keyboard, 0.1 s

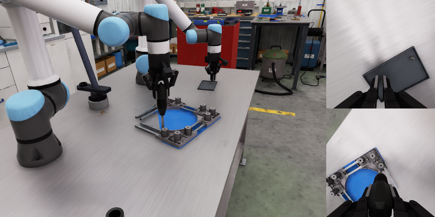R -22 334 831, 1 100 1, -95 1 -32, 34. L 280 474 1401, 1 100 0, -77 1 -64, 8. Camera 1283, -2 43 90, 100 4 0

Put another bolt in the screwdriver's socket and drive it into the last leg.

R> d1 s2 q8 x9
